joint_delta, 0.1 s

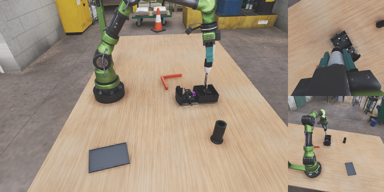R joints -10 28 -12 78 -22 77 -7, 511 -11 212, 17 -11 -98, -26 -96 6, 40. Camera 260 -793 579, -7 80 -60, 100 5 -5

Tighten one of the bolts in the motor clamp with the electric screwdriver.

R500500500499500502499490
